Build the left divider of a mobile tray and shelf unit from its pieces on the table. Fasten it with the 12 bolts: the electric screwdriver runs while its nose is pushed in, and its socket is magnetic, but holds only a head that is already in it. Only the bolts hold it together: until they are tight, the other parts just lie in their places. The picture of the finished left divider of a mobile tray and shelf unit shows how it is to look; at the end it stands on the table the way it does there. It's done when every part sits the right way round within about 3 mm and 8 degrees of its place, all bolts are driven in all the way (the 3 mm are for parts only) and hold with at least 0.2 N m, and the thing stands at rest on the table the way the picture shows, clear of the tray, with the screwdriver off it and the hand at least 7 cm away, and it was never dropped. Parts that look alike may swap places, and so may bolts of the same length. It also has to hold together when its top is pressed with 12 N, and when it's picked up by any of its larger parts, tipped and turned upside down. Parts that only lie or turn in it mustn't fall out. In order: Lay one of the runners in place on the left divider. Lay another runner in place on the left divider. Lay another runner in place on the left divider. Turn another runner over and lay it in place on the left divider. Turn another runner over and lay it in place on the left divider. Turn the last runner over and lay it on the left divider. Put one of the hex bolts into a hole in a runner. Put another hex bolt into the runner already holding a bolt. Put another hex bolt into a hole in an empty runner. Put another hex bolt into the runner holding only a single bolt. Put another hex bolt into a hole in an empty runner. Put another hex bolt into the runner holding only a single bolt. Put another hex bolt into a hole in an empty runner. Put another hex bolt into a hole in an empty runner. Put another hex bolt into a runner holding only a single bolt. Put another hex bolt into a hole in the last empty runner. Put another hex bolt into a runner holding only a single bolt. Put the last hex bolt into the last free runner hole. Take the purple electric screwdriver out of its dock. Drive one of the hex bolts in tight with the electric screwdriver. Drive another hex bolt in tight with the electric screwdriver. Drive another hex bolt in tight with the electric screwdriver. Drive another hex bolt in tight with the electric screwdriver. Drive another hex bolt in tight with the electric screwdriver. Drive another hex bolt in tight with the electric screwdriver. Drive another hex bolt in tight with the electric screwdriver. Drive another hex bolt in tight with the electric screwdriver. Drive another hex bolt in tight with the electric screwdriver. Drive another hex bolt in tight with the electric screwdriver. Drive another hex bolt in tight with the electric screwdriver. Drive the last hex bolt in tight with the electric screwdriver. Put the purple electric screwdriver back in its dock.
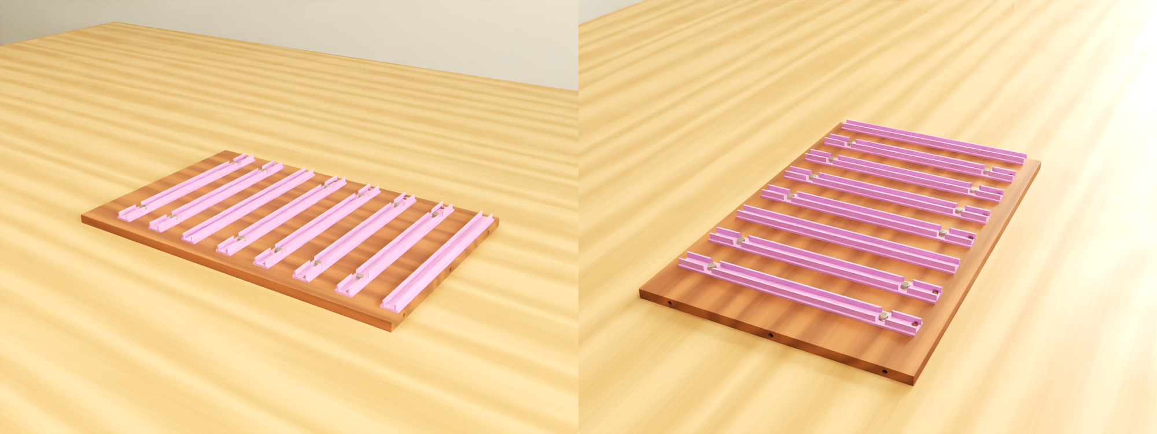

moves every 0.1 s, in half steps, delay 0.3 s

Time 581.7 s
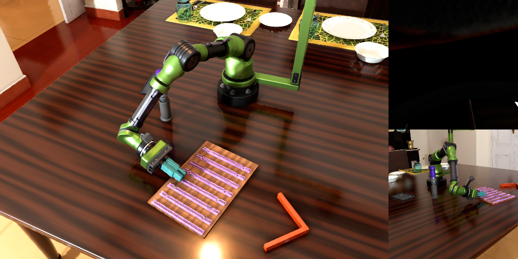C543 R485699410577531444559499581005e490627469

hold
hold
hold
hold
R500500498
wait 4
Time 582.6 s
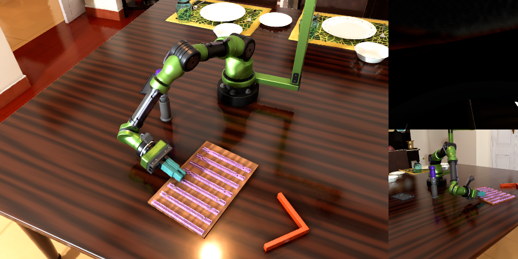C543 R485699410577531445559499581005e490627469

hold
hold
hold
R500498500
hold
hold
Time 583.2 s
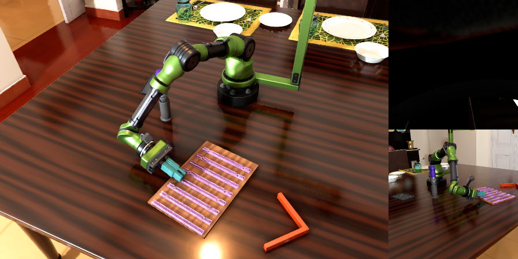C543 R485699410577531445559499581005e490627469

hold
hold
hold
R500498498500500500514
R500498500500500500509
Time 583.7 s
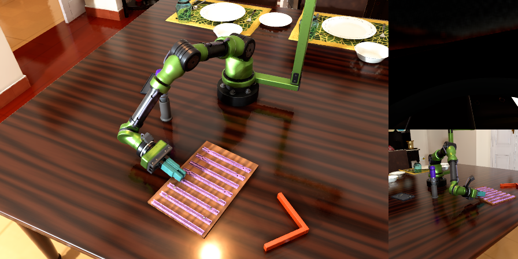C543 R485699410577532445559499581005e490627469

hold
R502500500
hold
hold
R500500500500500500504
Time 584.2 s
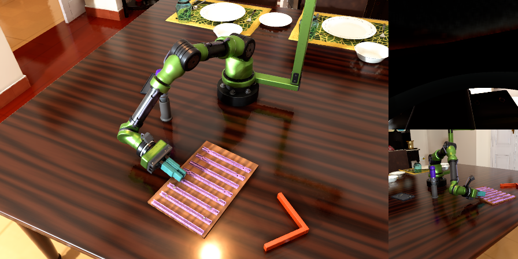C543 R485698410577532444559500581014e490626469

R498496500
R498492500500500500514
R498486502
R500486502
R500490502
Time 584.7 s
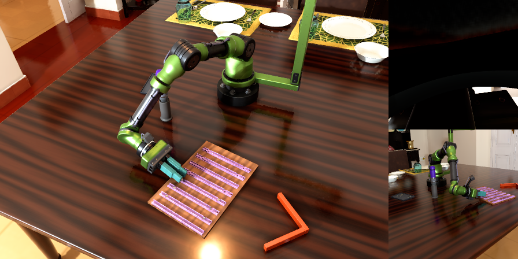C543 R485698410577531444559500581018e490626469

hold
hold
hold
hold
hold
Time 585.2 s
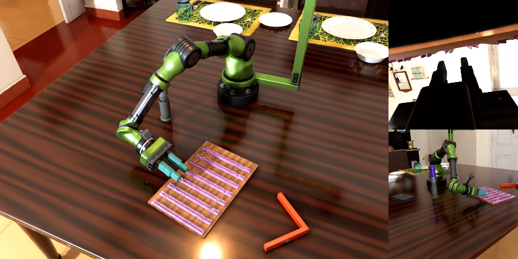C543 R485696411577532444559499581028e491624470

hold
hold
hold
hold
hold
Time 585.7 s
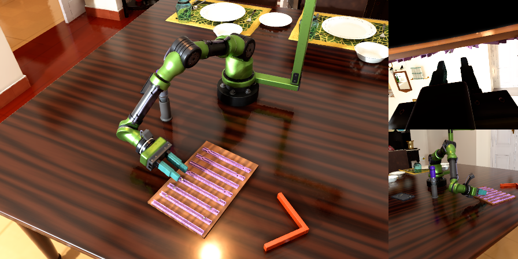C543 R485696411577532444559500581028e491624470

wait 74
R500500500500500500503
R500492504500498502500
R497482510502494502500
R495462520504488504495
R494444532505480508500
R491426542505474512500
R489418551507468514505
R486410557507464514500
R484404559507462516500
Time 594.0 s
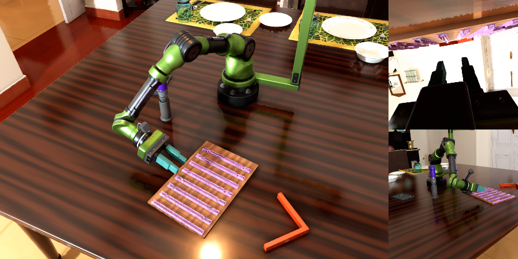C543 R484688415580536452551500586031e491619472

R484406563507460518500
R486414569505458518500
R485422575503456520500
R483426581501454522500
R483442573501458520500
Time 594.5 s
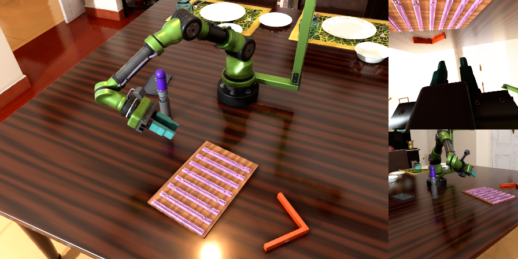C543 R480664430584551481522500598026e491607482

R487464555499466514500
R491480546497472512500
R491484544497474510500e496488532
R489482551497470514500e489488545
R483480577495456520500
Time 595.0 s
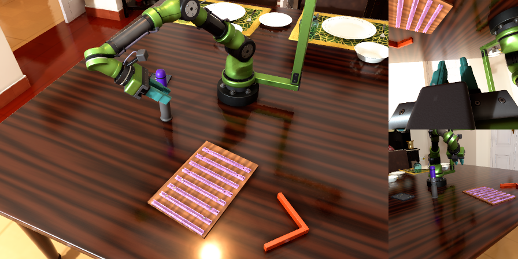C543 R476648448575565511486500599026e490599493

R478482601490444525500
R473490611484438527500
R471498612482434525500
R469502610479434523500e593440548
R467506608477434521500e608446537
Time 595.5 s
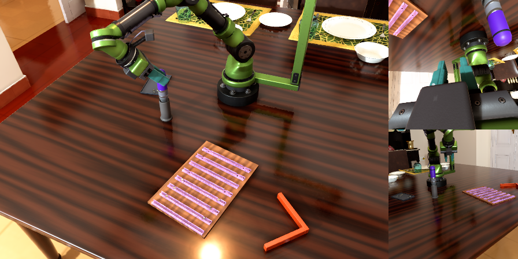C543 R472643466556577530453500588026e493591505

R465504610473434518500
R465504610471436514500e600470532
R463502604469438512500
R464506596469438508500
R466520594474444504500
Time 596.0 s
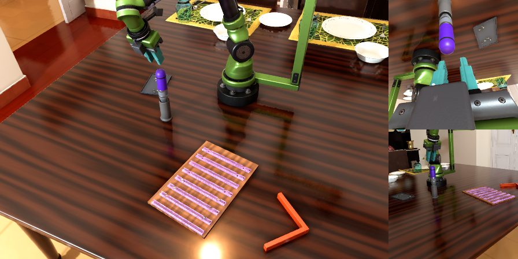C543 R463643495518592534411501545026e517577518

R473540584476450501500
R479562573480456501500
R484580559484464499500e472504498
R485594543486472497500
R486608535488474497500
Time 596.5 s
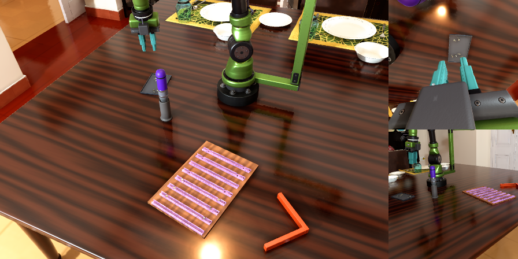C543 R455648521500599512400501494026e530574524

R492608532492482500500
R494604526494486500500e433520488
R493606524494486498500
R491604521494486498500e417534487
R493588520494488500500
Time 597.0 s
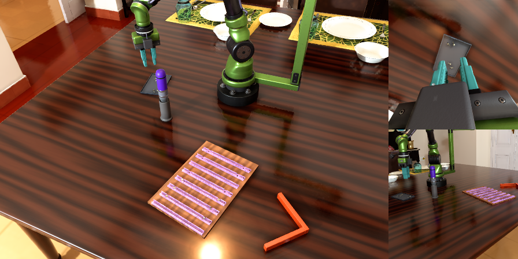C543 R451673532500600500405500469026e518577523

R495568512496492500500
R498546506498496500500e464522496
R498526502
R498510500
R500504500500500500500
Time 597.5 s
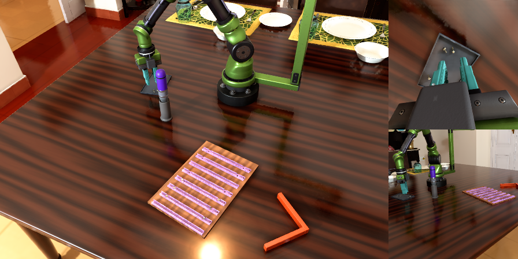C543 R449698537503600495409500459026e499585521

R500500500
hold
hold
hold
hold
hold
